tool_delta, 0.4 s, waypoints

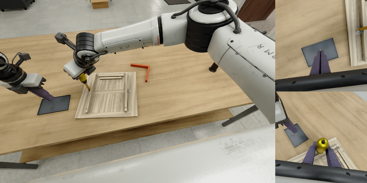R -275 396 376, -52 79 33, 54 0 84, 32. L -440 482 299, 3 99 10, 100 -3 2, 2. Base. Head -12 55. Camera 541, 0 82 57, 100 0 0

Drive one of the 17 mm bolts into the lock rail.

R499500502500500500468 L496566495488545518498 B500500500 E503500
